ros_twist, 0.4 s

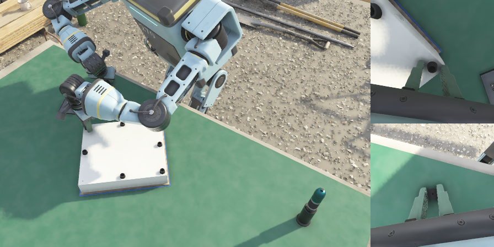R 258 -206 778, -35 -35 -87, -71 71 0, 18. L 494 31 834, 0 0 -100, 1 -100 0, 32. Base. Camera 745 915 1819, -43 -49 -76, -76 65 0

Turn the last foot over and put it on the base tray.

right_twist: {linear: {x: 0.026, y: 0.025, z: 0.076}, angular: {x: 0.07, y: -0.03, z: 0.02}}
right_gripper: {position: 0.000}
left_twist: {linear: {x: -0.002, y: -0.001, z: 0.076}, angular: {x: -0.12, y: -0.01, z: 0.00}}
left_gripper: {position: 0.032}
cmd_vel: {linear: {x: 0.000, y: 0.000}, angular: {z: 0.000}}
